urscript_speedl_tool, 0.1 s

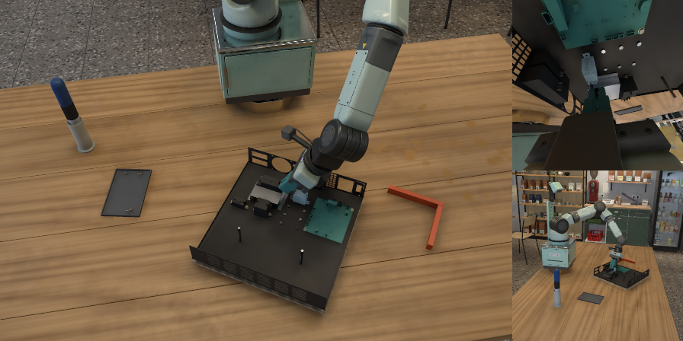R 55 825 648, -46 87 19, -40 -1 -92, 6. Camera 892, -2 76 64, 100 2 0

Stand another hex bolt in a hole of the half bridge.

speedl(in_tool([-0.006, -0.001, -0.008, 0.00, 0.00, 0.00]), a=5)
rq_move(242)
